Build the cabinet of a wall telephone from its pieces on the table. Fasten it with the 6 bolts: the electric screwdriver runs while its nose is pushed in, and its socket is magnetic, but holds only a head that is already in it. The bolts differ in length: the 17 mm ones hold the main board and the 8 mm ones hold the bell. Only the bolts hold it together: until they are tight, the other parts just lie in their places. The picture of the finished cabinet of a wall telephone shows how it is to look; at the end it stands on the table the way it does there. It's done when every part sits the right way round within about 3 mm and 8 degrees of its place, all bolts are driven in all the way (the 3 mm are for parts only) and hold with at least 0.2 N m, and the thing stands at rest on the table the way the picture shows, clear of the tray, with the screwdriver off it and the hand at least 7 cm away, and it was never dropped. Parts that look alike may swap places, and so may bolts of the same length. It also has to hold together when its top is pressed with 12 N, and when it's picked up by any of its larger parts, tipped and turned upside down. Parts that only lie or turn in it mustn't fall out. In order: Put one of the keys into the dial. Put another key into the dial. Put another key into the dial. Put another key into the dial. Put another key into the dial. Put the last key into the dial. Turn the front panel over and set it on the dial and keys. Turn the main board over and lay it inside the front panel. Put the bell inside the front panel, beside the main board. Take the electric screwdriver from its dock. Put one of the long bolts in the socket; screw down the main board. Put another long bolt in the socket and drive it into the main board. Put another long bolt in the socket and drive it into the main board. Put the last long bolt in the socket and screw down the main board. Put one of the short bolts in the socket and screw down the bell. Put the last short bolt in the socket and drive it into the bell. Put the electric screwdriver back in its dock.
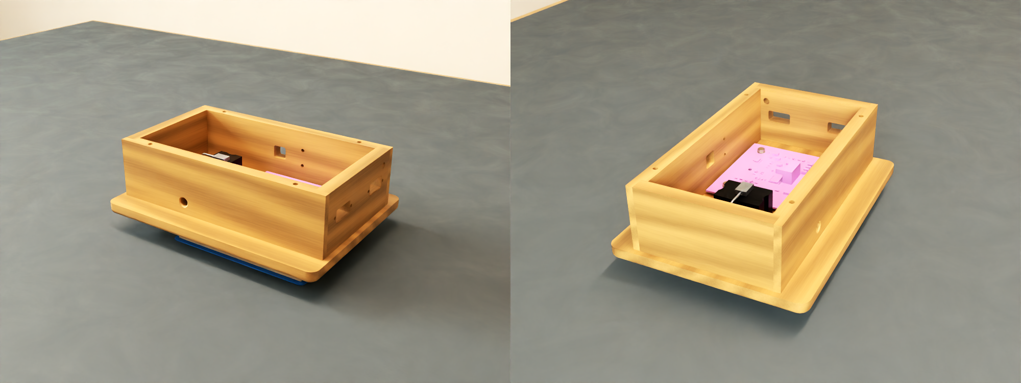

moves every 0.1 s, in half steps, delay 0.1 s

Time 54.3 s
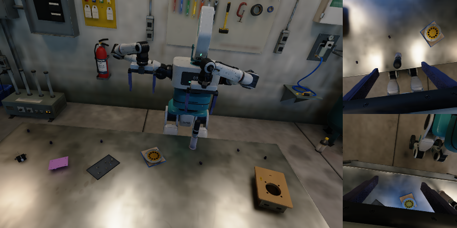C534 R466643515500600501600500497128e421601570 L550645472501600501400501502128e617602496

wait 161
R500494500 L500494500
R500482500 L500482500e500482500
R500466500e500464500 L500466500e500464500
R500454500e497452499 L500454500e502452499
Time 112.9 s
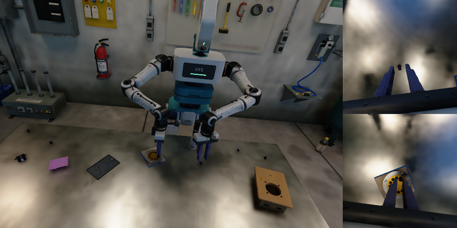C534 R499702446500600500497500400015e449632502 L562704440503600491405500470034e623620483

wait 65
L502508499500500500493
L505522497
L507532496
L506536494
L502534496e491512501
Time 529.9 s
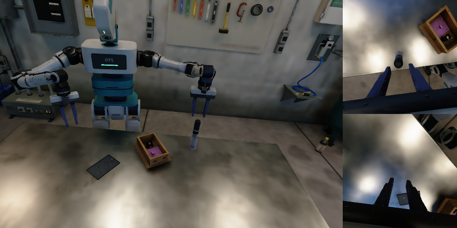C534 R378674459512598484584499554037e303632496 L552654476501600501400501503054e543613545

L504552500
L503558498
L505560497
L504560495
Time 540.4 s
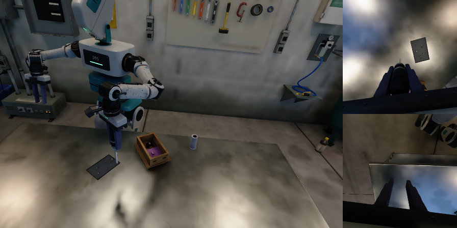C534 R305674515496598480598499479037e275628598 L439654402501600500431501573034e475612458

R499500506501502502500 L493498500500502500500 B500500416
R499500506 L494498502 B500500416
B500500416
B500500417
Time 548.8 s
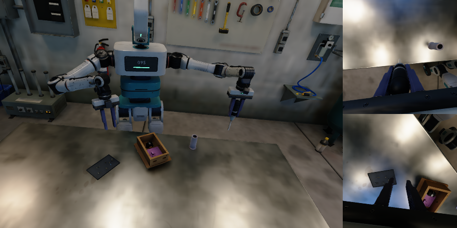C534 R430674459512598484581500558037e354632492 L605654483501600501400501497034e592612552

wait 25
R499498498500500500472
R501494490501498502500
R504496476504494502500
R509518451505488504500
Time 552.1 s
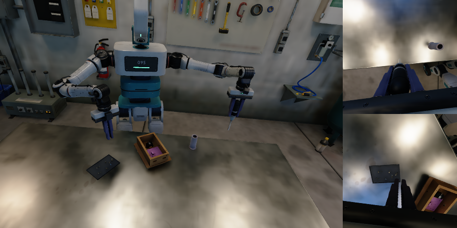C534 R433681442508599492573500568008e363632487 L605653483501600501400501497034e592612552

R515554424505482508500
R517550423504484507500
R516548425504484507500
R512550433503486505500
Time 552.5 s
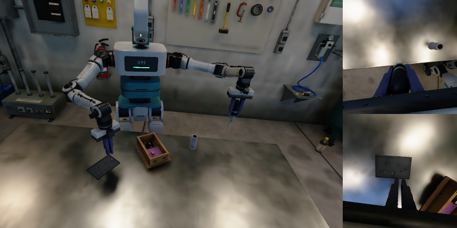C534 R437694424502600500563499578008e383632479 L605653483501600501400501497034e592612552

R505552449503490505500
R502544470499494503500
R501536487
R500522496
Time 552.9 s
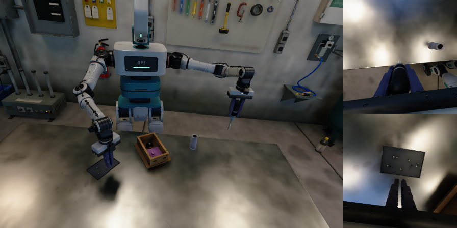C534 R438704417500600502559499581008e394633478 L605654483501600501400501497034e592612552

hold
hold
hold
hold
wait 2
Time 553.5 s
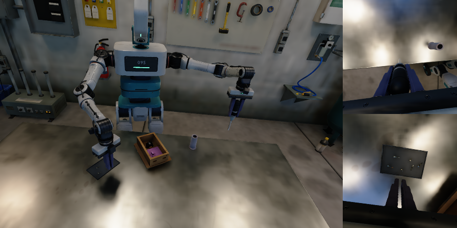C534 R437705416500600501559499581008e394633478 L605653483501600501400501497034e592612552

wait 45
R497502514500508500500
R492506531500518500500
R486512549500526500500
R486514559500530500500e443520518
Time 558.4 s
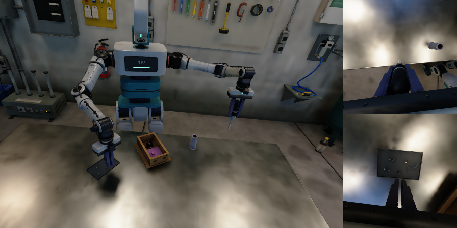C534 R436706423500600500568500573008e386637480 L605654483501600501400501497034e592612552

R487520546500524500500
R493526523503512501500
R498522508503504501500
hold
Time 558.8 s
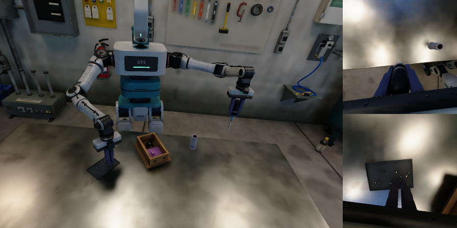C534 R434710429500600501576500565008e381639482 L605653483501600501400501497034e592612552

hold
hold
hold
hold
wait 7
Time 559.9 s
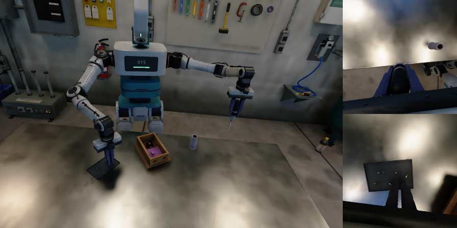C534 R434711429500600501576500565008e381640483 L605653483501600501400501497034e592612552

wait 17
R500502500500504500500
R501510497500514500500
R501514497500520500500
R501512497
R501508497
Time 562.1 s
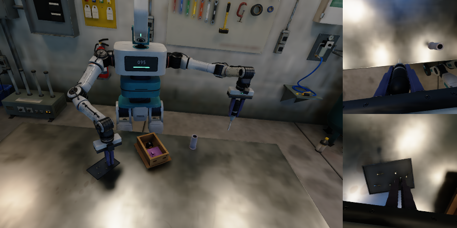C534 R434713429500600501581500558008e382641483 L605653483501600501400501497034e592612552

R499508498
R500508500
R500506500
R498504501
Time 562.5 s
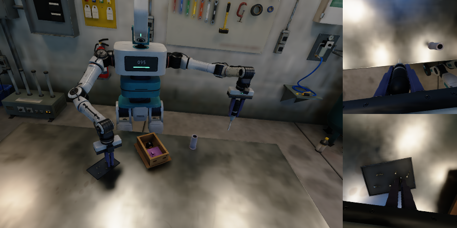C534 R434714428500600501582500557008e383641483 L605653483501600501400501497034e592612552

R498502501
R498502501500500500492
hold
hold
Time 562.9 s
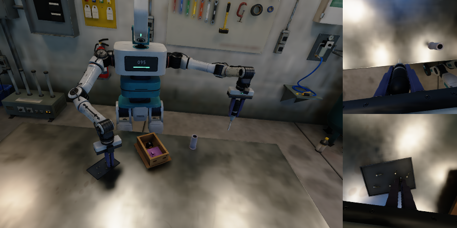C534 R434715428500600501582500557007e383641483 L605653483501600501400501497034e592612552

hold
hold
hold
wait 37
R500494500502502499500 L492498498
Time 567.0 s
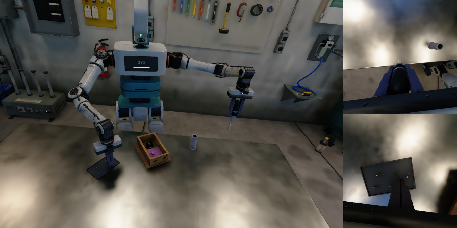C534 R434715428500600501582500557002e383642483 L605653483501600501400501497034e592612552

R501474502505508497500 L472498494498504501500
R504456507509518492500 L449496490494508502500
R511458517519532485500 L424494489491508501500
R516468525529544482500 L407494488489510502500
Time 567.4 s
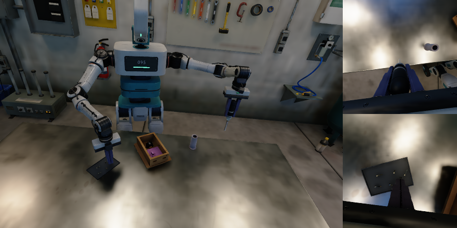C534 R435709429505600506587493549002e382640483 L597653481501600498400501501034e592613553

R519472526533550481500 L399494486490512504500
R519472526534550483500 L398494485492512505500
R519470526536548482500 L397494483490512504500
R518470524537548484500 L398494485490512504500
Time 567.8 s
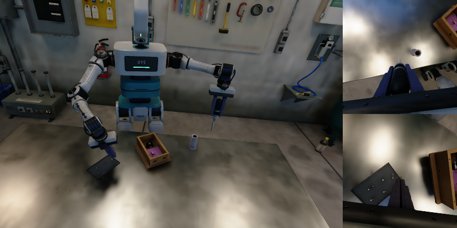C534 R440701436527592527596471504002e383641483 L572652478498599489401499511034e592615553

R515468524539546487500 L397492487490512504500
R517466523542546487500 L397492487489514505500e493502474
R517464520543544489500e499500498 L401496487489512505500
R515464519546542490500 L403498486490512504500e485508465
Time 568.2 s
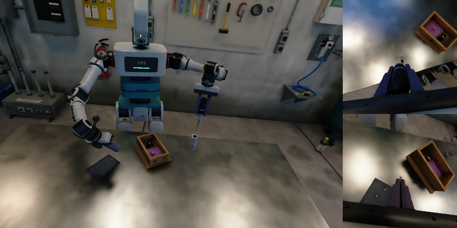C534 R443695440545580539588467466002e382642483 L552652476495598482402499519034e590616548

R515462519547540491500 L403498486490512504500
R514470522545536493500 L404502488490512504500
R511474514536528493500 L403496486489512502500
R508478509526520495500 L401492487489512502500
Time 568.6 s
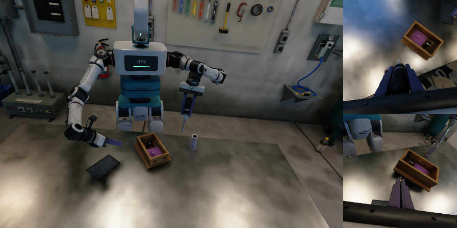C534 R446688444563562548571479433002e382642484 L531652473491597476404498528034e586618540

R503488505513510499500 L399494486490512504500e466502443
L396496486490514504500
R500500500 L396492486488514503500
L397490487489512505500
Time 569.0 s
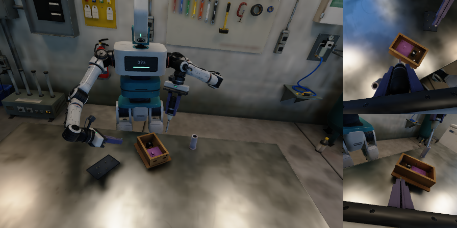C534 R447685445566557548567484427002e381644485 L508651470487594470407499537034e578619527

L400490488490512504500
L403492489489512502500
L403494486488512503500
L402494484489512505500
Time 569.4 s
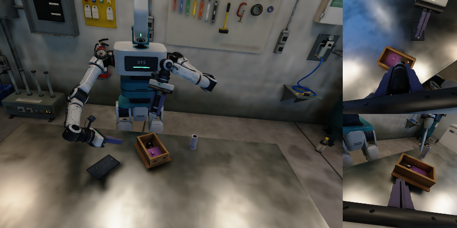C534 R447686445566557548567484427002e381644485 L486650467483592464411501545034e565620514

L400496485490512504500
L404498488489512502500
L413500487490512504500e443494470
L429502486492508503500
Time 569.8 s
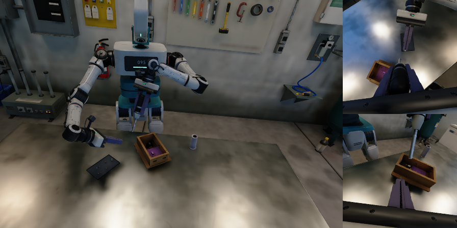C534 R447686445566557548567484427002e381644485 L465650464477588459415503553034e551619505

L457512485497504502500
L480518487498502501500
L496514493
L499502498
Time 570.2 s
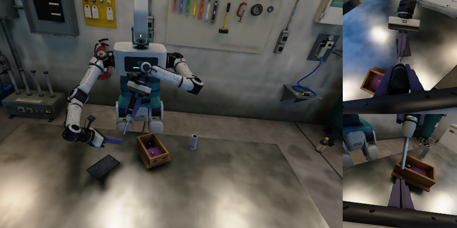C534 R447686445566557548567484427002e381645485 L457653461475587458417504555034e543620501

hold
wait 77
R502494503
R504486507
R505482508
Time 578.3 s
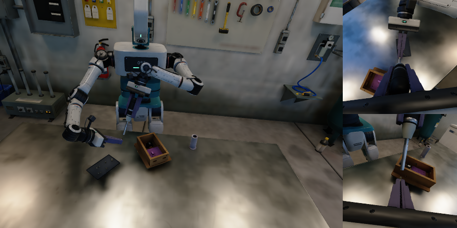C534 R447685445566557548567484427002e380645485 L456653461475587457417504555034e543620501

R505482511
R504484510
R503486505
R502490503
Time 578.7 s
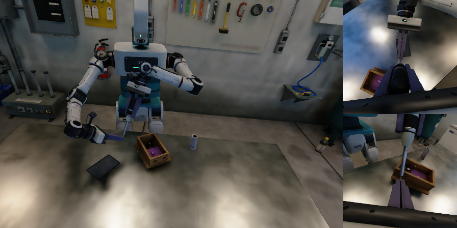C534 R448681447566557548567484427002e379645486 L456653461475587457417504556034e543620502

hold
hold
R503498501
R504498500
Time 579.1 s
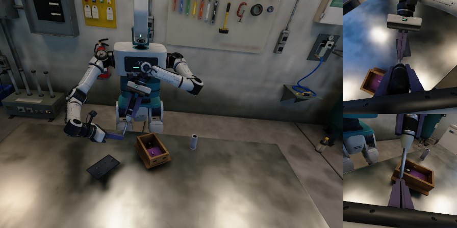C534 R448680447566557548567484427002e378645486 L456653461475587457417503556034e543620502

hold
R501498502
R499500503
hold
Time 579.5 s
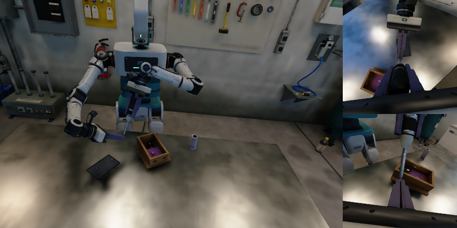C534 R448680447566557548567484427002e379645486 L457653461476587457417504555034e543620501

R498498504
R497498502
R497500499 L500500500498502501500
R501500497 L500498500495516492500
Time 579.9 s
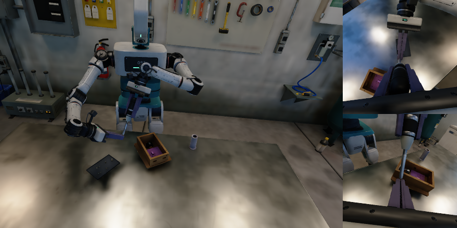C534 R448680448566557548567484427002e378646486 L456653461475587457417503556034e543620502

R503498498 L501496502490536480500
L501496502484554472500
L501498502481568467500
L501498502479574464500
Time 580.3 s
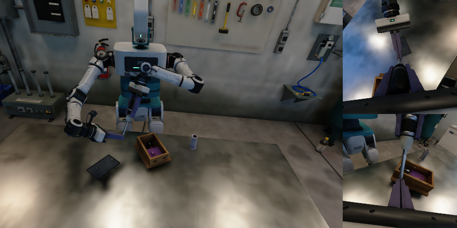C534 R448680448566557549567484427001e379645486 L457653461475587457446525581034e545617502

R500500500 L499498503478576462500
L499496503478578462500
L498496501479576464500e508470502
Re497496502 L498496501488546477500
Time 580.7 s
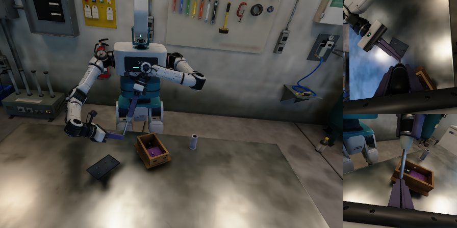C534 R448680448566557549567484427001e379645486 L457652461475586456500545589034e546613502

L499496503498508497500
L499496503503492505500
hold
hold
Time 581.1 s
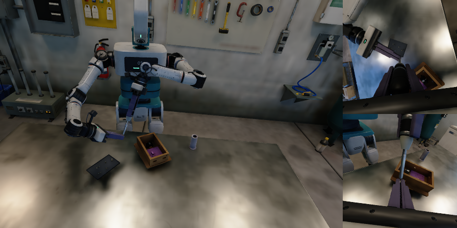C534 R449680448566557549567484427002e378645485 L456652461476586456510548587034e546610502

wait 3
R500502500500502500514
R500502500500502500508
hold
hold
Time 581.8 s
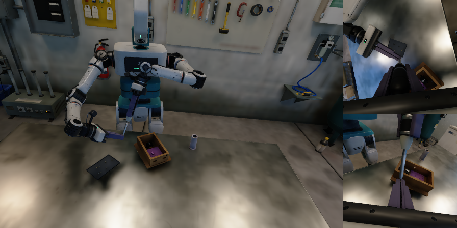C534 R449680448567557548566484427002e378645486 L456652461476586456510547587034e546610502

hold
hold
hold
R500500500
R496500498
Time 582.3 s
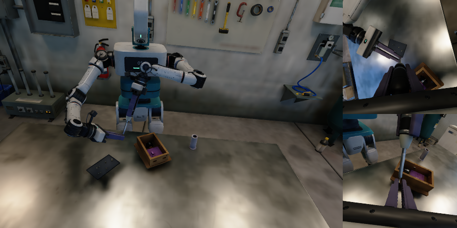C534 R449680448567557548566484427009e378645486 L456652461475586456510547588034e546610502

R494498494
R490498492
R488498489
R487500487
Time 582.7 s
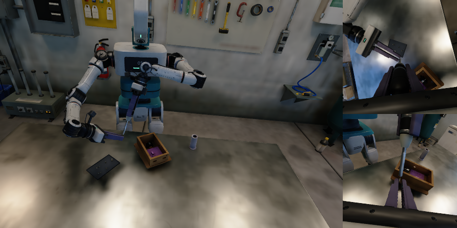C534 R447680446567557548566484427009e378645485 L456652461475586456510547588034e546610502

hold
hold
hold
hold
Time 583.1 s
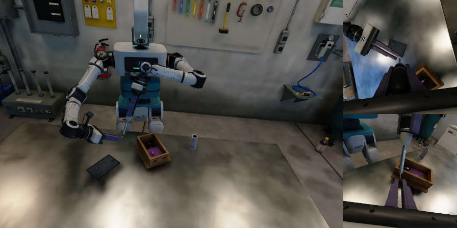C534 R446680445567557548566484427009e379643484 L456652461475586456510547588034e546610502

hold
hold
hold
hold
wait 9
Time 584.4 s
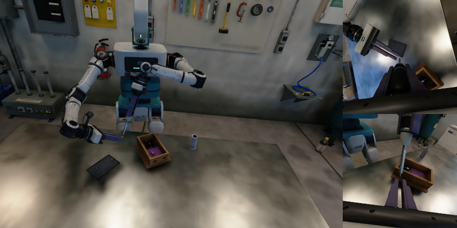C534 R445680445567557548566484427009e379643484 L456652461475586456510547588034e546610502

hold
hold
hold
hold
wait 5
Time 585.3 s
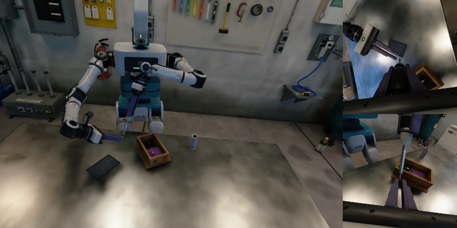C534 R445680445567557548566484427009e379643484 L456652461475586456510547588034e546610502

hold
hold
hold
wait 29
R499502498494496499500 L505494497502500499500
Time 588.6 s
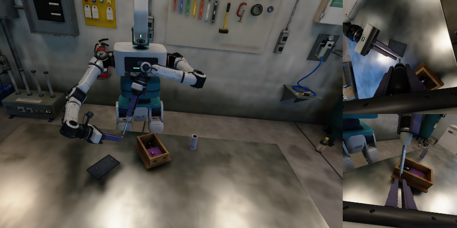C534 R445680445567557548566484427009e379643484 L456652461475586456510547588034e546610502

R493508493482484495500 L517484486507500496500
R489512486469472492500 L535474473515498493500
R488518484459466491500 L556472457521498489500
R486520483455462489500 L573480446526498486500
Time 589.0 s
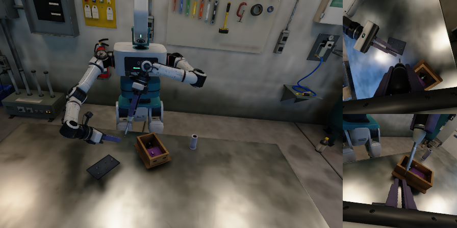C534 R444681443564561548573473438009e380642483 L460649458478590462511541590034e546608502

R488520481455458489500 L578494440525498484500
R488520481455456489500 L575510440525498484500
R487520480456456490500 L573528444525498484500
R488518477456454490500 L566544451524498485500
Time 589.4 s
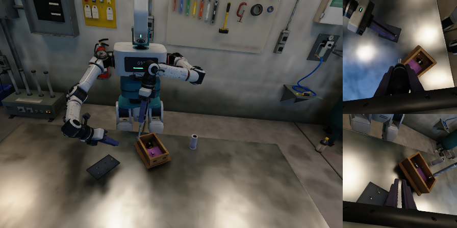C534 R441686439554573543584449481009e382639482 L478649444491598484514517598034e540604500

R489520479457452492500 L553560464519498485500
R487522480460452493500 L538568478514498489500
R485520481461450494500 L521564489507498493500
R487520480461450494500 L507554496
